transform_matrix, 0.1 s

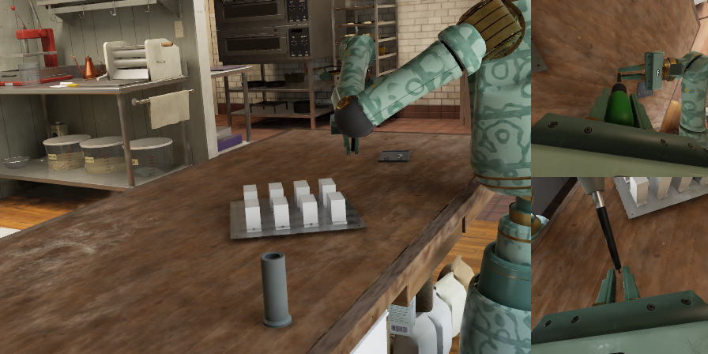R 529 -101 84, -36 61 -71, 87 50 0, 14. L 479 -8 215, 30 -50 -81, 8 -83 55, 34. Base. Camera -202 1546 476, 52 -82 -25, -85 -52 -7
right matrix: -0.353 0.865 -0.356 0.529 0.613 0.502 0.610 -0.101 0.706 -0.003 -0.708 0.084; gripper: 0.014
left matrix: 0.952 0.084 0.295 0.479 0.230 -0.834 -0.502 -0.008 0.204 0.545 -0.813 0.215; gripper: 0.034
base: 0.000 0.000 0.000

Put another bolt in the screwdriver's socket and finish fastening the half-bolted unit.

right matrix: -0.353 0.865 -0.356 0.529 0.614 0.502 0.610 -0.101 0.706 -0.003 -0.708 0.083
left matrix: 0.951 0.084 0.297 0.478 0.231 -0.832 -0.505 -0.007 0.205 0.548 -0.811 0.218; gripper: 0.001
